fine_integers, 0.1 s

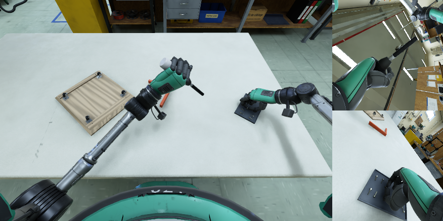R 490 -387 0, 5 6 -100, 64 76 8, 0, tips 18 37 106, 19 57 108, 6 43 69, -10 42 61, -22 41 55. L 497 -59 267, 91 -36 22, 42 74 -53, 0, tips 35 -64 102, 20 -37 68, 5 -36 68, -9 -32 63, -22 -31 61. Base. Head 0 52. Camera 111 0 563, 54 0 -84, 0 -100 0
49022,-38737,36,10619,29245,1096,0,1763,3726,10574,1860,5680,10757,606,4344,6910,-964,4157,6088,-2162,4057,5511,49720,-5930,26744,-1364,13858,-7981,0,3473,-6369,10247,2003,-3745,6791,538,-3583,6796,-917,-3217,6346,-2182,-3080,6106,0,0,0,12,9076

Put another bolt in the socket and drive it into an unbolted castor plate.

49027,-38734,130,10619,29241,1102,76,1762,3501,10573,1825,5810,10755,606,4396,7152,-965,4158,6333,-2158,4058,5704,49711,-5930,26786,-1370,13905,-7974,0,3452,-6557,10226,2094,-4636,5683,517,-4486,6094,-1078,-4124,5455,-2146,-3887,4903,3,-20,-1,27,9076
